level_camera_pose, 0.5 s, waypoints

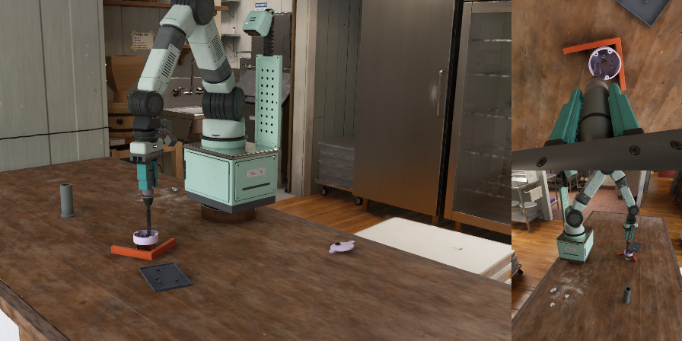R -293 403 1542, 0 100 -2, -38 -1 -93, 31. Camera 597, 0 23 97, 100 -1 0
R427601635500600498462499407031

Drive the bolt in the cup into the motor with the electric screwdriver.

R427602635500600498462499407000
